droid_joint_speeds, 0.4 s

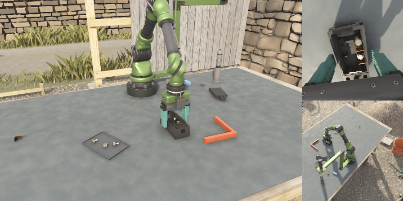R joints -5 32 -9 105 -6 51 -23, 419 -16 39, 0 0 -100, -2 100 0, 80. Camera 1104 -386 493, -84 33 -43, 37 93 -1

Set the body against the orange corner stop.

[0.00, 0.00, 0.00, 0.00, 0.01, -0.01, 0.00, 0.74]
